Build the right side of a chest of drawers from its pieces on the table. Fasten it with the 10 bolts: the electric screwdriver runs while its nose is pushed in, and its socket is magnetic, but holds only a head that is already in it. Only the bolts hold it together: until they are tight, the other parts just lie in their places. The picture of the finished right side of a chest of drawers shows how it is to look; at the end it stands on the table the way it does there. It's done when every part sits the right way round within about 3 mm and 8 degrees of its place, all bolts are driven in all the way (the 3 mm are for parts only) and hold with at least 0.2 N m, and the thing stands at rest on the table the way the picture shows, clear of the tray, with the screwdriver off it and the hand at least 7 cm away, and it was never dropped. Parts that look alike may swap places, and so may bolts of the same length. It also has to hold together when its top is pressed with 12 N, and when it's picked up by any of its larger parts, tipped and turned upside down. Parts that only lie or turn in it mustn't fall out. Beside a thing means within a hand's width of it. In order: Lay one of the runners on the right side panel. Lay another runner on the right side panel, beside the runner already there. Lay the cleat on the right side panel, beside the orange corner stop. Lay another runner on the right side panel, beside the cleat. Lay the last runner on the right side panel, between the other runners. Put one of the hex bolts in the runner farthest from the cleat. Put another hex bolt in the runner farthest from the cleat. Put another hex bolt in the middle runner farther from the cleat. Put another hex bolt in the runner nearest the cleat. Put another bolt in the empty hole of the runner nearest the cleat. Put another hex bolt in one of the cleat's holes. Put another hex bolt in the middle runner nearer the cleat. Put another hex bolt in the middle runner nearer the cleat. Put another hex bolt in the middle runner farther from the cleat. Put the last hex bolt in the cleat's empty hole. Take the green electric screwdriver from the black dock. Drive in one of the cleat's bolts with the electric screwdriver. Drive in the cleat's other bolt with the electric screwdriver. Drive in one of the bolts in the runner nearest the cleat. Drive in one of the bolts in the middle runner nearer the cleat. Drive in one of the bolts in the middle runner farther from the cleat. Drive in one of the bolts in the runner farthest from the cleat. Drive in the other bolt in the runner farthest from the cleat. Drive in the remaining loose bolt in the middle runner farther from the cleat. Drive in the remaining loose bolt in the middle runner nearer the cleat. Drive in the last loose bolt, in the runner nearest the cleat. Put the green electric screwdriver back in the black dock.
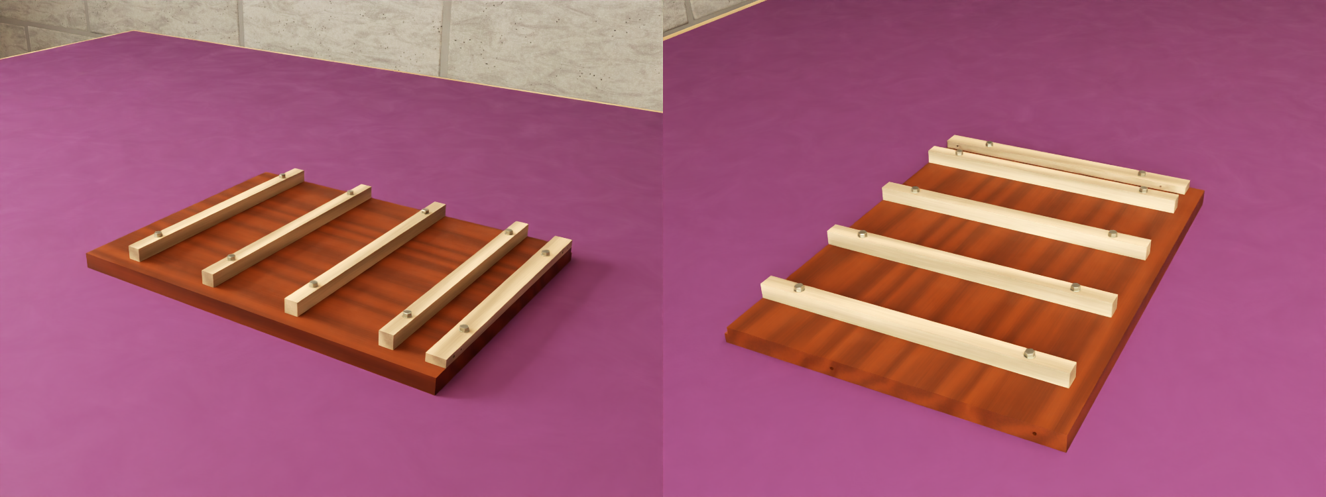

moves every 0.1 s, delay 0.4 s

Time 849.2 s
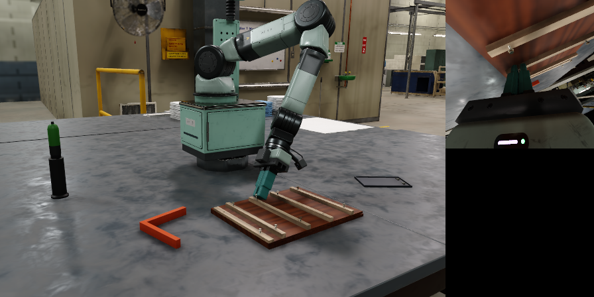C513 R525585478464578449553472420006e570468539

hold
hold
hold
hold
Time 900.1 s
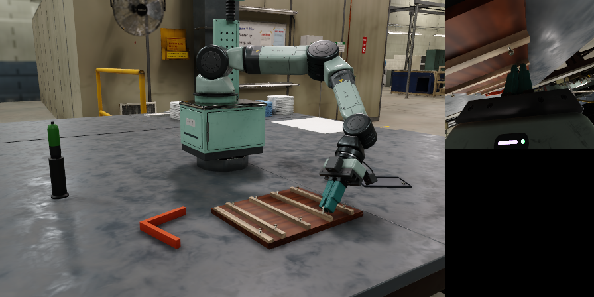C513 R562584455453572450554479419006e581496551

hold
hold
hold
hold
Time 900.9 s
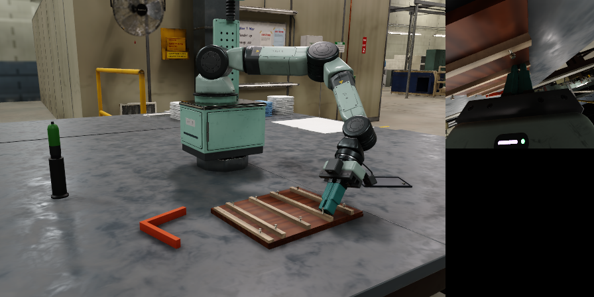C513 R562585455453572450554479419006e581497551

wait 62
R500500500499500500514
R500500500499500500508
hold
hold
hold
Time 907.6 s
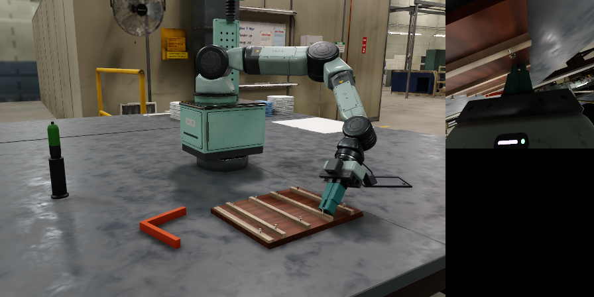C513 R562585455453572450554479419006e581497552

hold
hold
hold
hold
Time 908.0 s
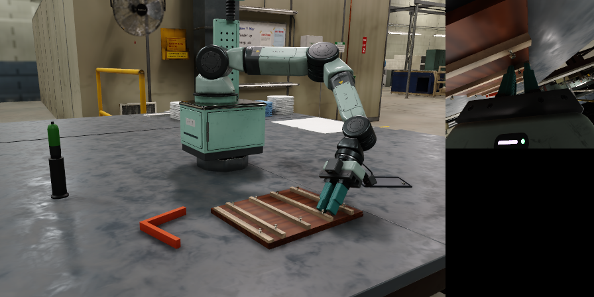C513 R562585455453572449554478419019e581497552

hold
hold
hold
hold
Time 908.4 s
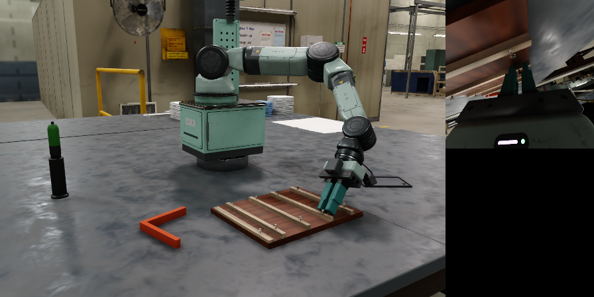C513 R562585455453572449554478419014e581497552

hold
hold
hold
hold
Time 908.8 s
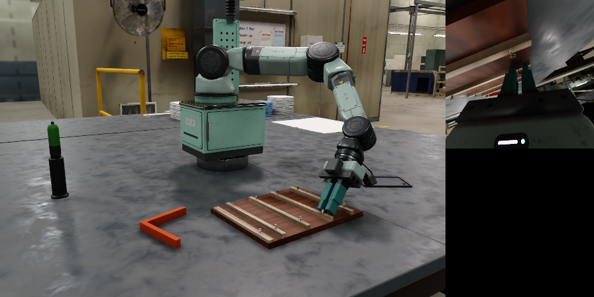C513 R562585455453572449554478419014e581497552

hold
hold
hold
hold
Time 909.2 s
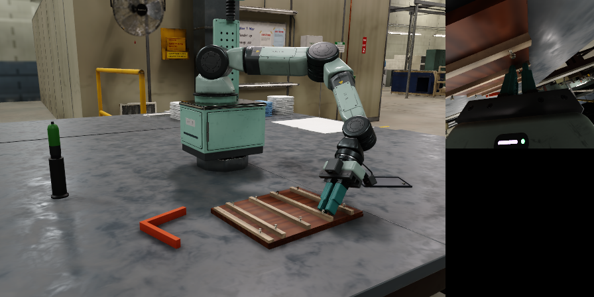C513 R562585455453572449554478419014e581497552

hold
hold
hold
hold
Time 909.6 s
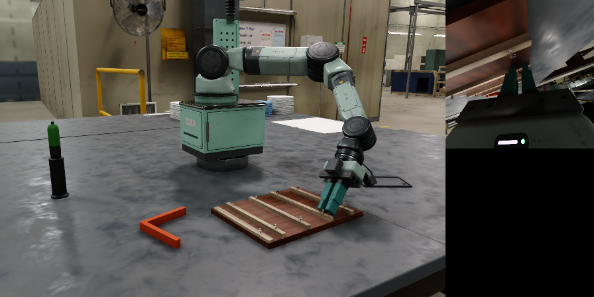C513 R562585455453572449554478419014e581497552

hold
hold
hold
hold
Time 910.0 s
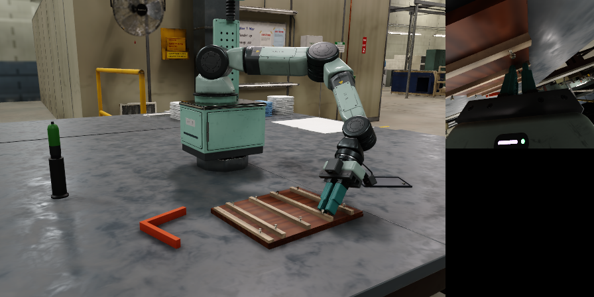C513 R562585455453572449554478419014e581497552

hold
hold
hold
hold
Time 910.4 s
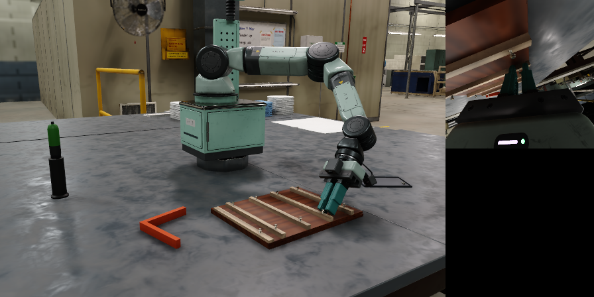C513 R562585455453572449554478419014e581497552

hold
hold
hold
hold
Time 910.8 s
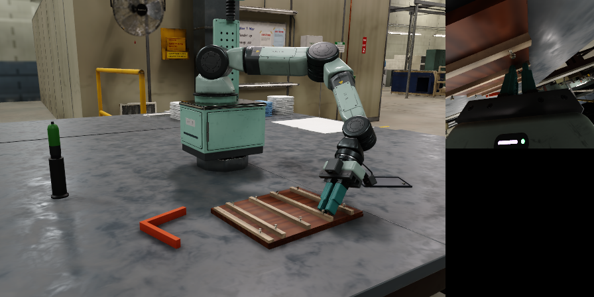C513 R562585455453572449554478419014e581497552

hold
hold
hold
hold
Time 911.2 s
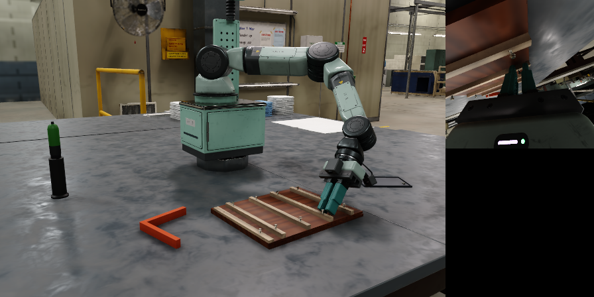C513 R562585455453572449554478419014e581497552

hold
hold
hold
hold
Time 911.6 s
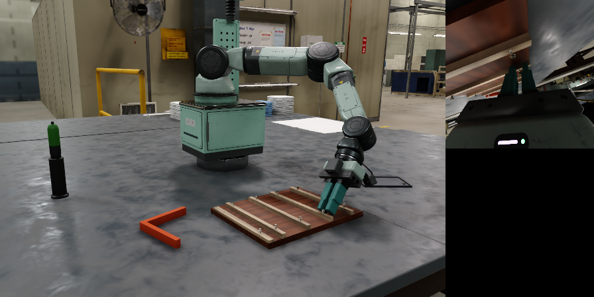C513 R562585455453572449554478419014e581497552

hold
hold
hold
hold
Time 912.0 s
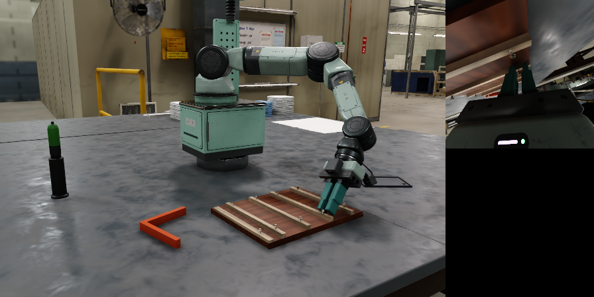C513 R562585455453572449554478419014e581497552

hold
hold
hold
hold
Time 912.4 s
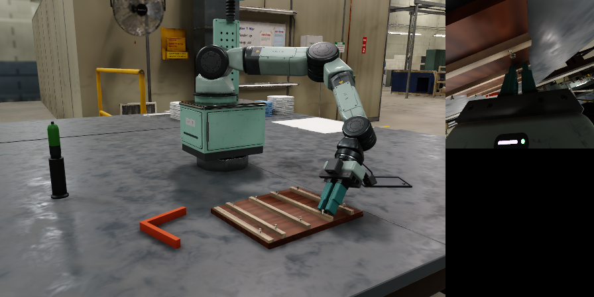C513 R562585455453572449554478419014e581497552

hold
hold
hold
hold
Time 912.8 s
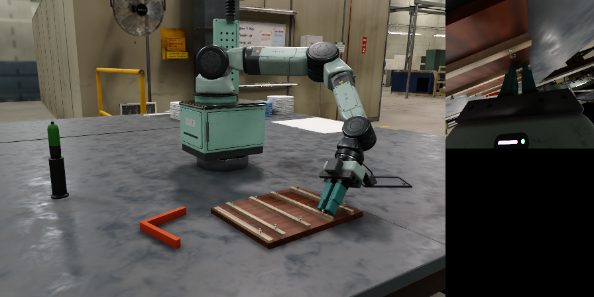C513 R562585455453572449554478419014e581497552

hold
hold
hold
hold
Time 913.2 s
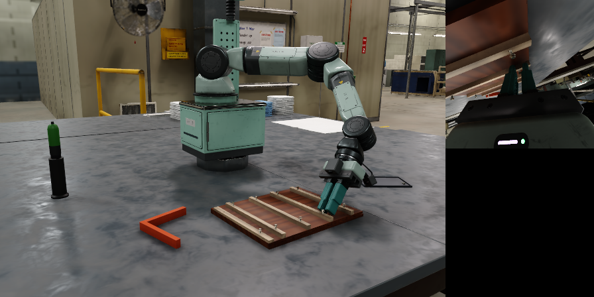C513 R562585455453572449554478419014e581497552

hold
hold
hold
hold
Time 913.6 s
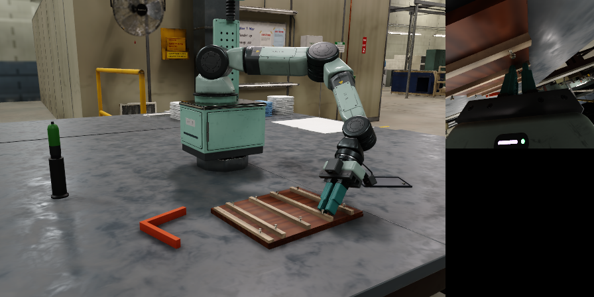C513 R562585455453572449554478419014e581497552

hold
hold
hold
hold
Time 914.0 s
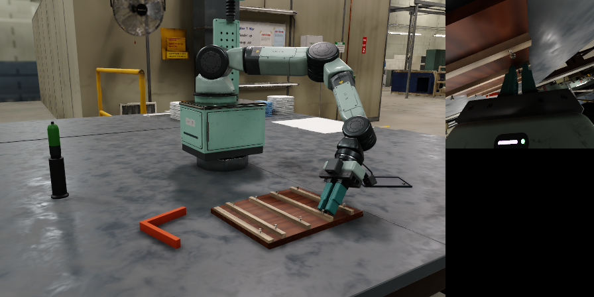C513 R562585455453572449554478419014e581497552

hold
hold
hold
hold
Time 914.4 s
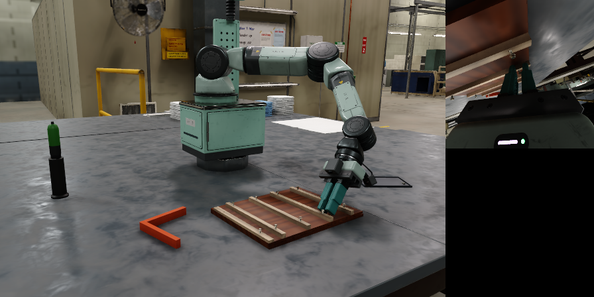C513 R562585455453572449554478419014e581497552

hold
hold
hold
hold
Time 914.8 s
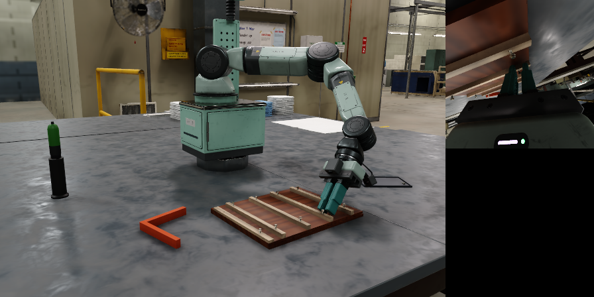C513 R562585455453572449554478419014e581497552

hold
hold
hold
hold
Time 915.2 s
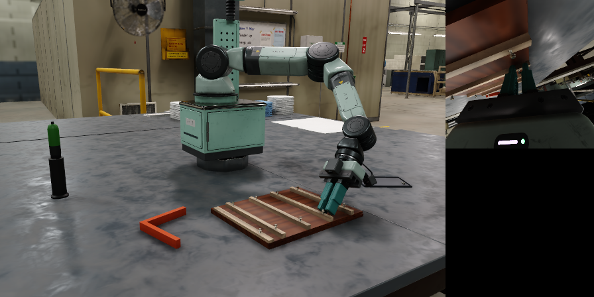C513 R562585455453572449554478419014e581497552

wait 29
R500498500
R501493501501500499500
R505489504502499498500
R514488512505496495500
R523490520507494492497
R529492527510492490507
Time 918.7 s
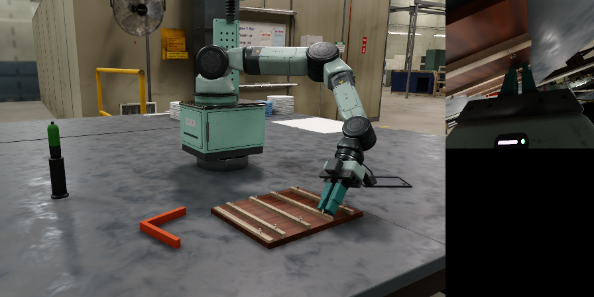C513 R562585455453572449554478419014e581496552

R532494529512491490500
R533493529512491489500
R532493530512492489500
R530494528513492490500
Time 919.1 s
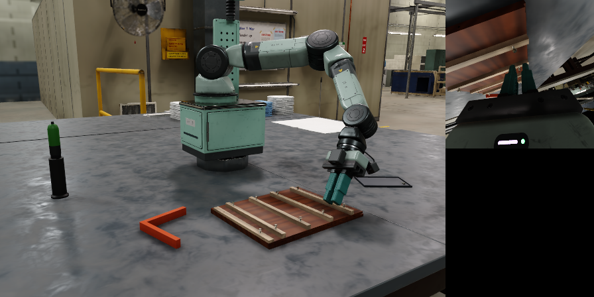C513 R569580461463580453558480421011e580481553

R531496529514491490500
R531497528513492490500
R532497528514492490500
R532497527514492490500
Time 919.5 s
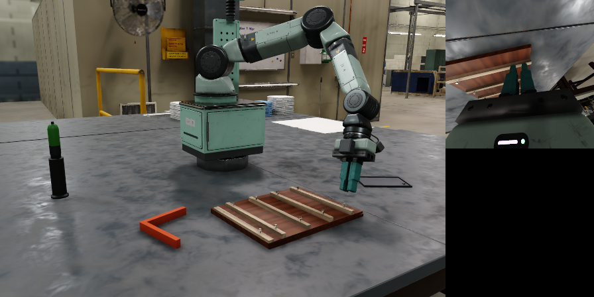C513 R583577474482592464565483426011e574465551

R533498527514492490500
R533499529515492491500
R531500528514492491500
R532502527515493491500
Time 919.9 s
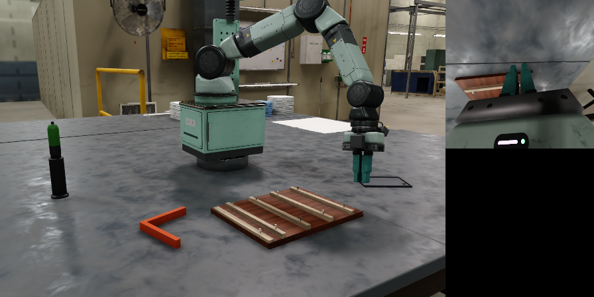C513 R597576486500598482572488432011e568458543

R532503527515493492500
R532503527515493493500
R533504528516493492500
R531504527516493492500
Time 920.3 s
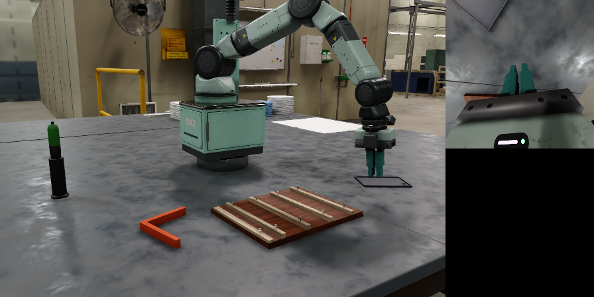C513 R612575499515599504579491439011e564459535

R532506528516493493500
R534509529516493494500
R533512528516494494500
R528514523514495495500
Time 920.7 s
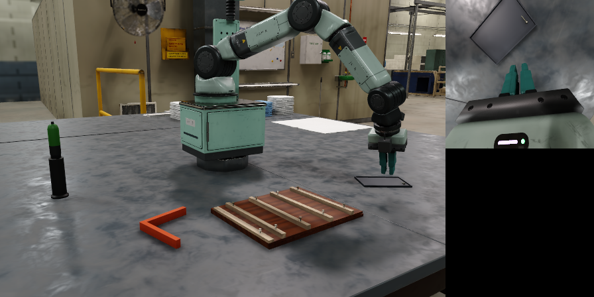C513 R626577511524593528584495446011e563468529

R521516517511496496500
R512515510506497497500
R506513504503499498500
R502506501
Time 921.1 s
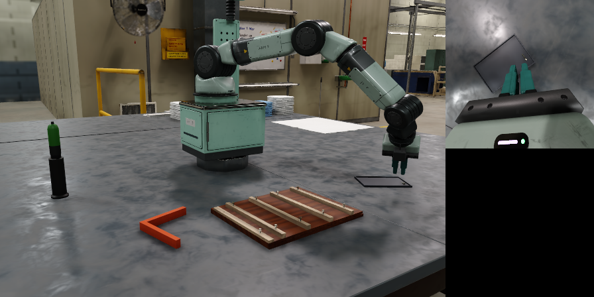C513 R640581523527581552589499454011e567489526

hold
R500500500500500500500
hold
hold
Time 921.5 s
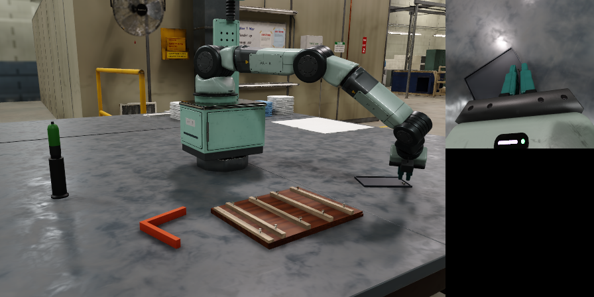C513 R645586526528575559590500457011e568500527

hold
hold
hold
hold
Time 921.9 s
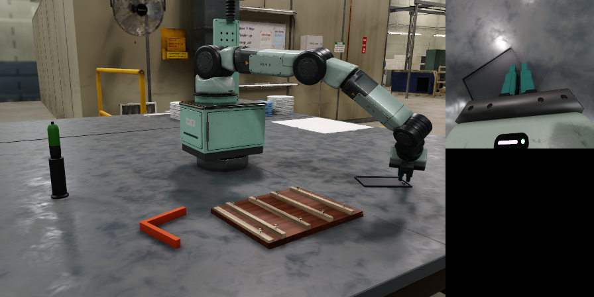C513 R645587526528575559590500457011e568500527

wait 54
R501501500500498500500
R501502500500496500500
R500503500
R500504500
R499502500
R498501500
R498500500
R498500500
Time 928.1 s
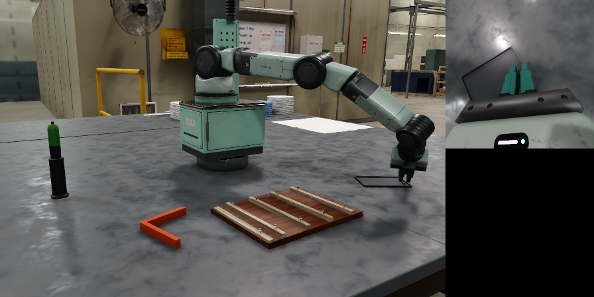C513 R645587526526575560592500460011e568504528

R499501500
hold
R500503501
R500502500500500500489
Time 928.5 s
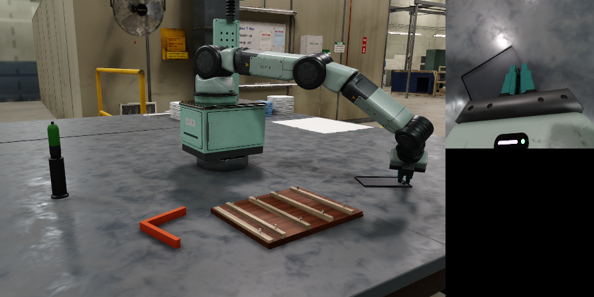C513 R644588527526575560592500460011e568503527

R500502500
hold
hold
hold
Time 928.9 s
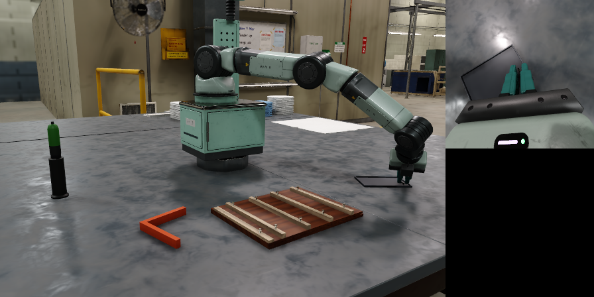C513 R644589527526575560592500460011e568503528

hold
hold
hold
hold
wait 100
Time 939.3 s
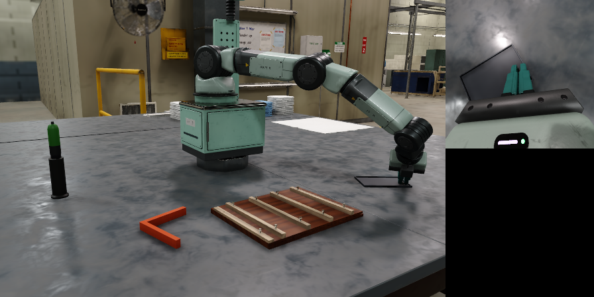C513 R644589527526575560592500460006e568504528

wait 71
R499497500
R499491501500499500500
R495481498498497500500
R485474493495492501500
R476472488493488501500
R470478486491486502500
R467483485490485501500
R466486484490484501500
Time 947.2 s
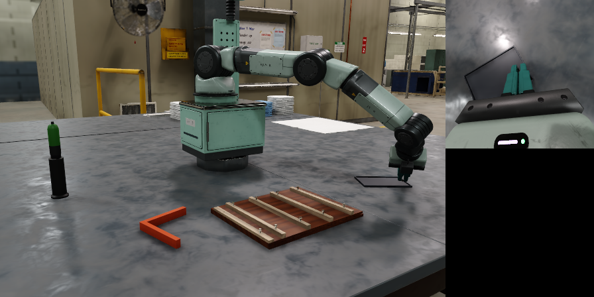C513 R642584526524577559593499463006e568494527

R466489484490484500500
R466490484490484499500
R465491484490484499500
R466493484490485498500
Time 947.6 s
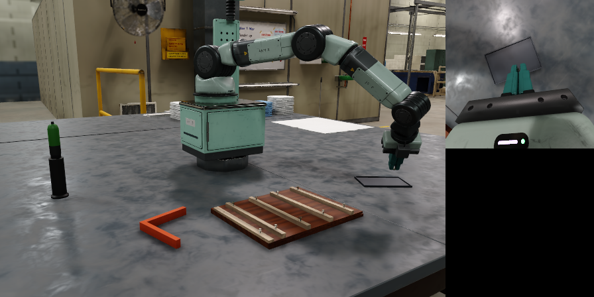C513 R629574520511585552599497484006e565478526

R466495484490485497500e484472498
R464495483490484497500
R466495485490485497500
R465495485491485496500
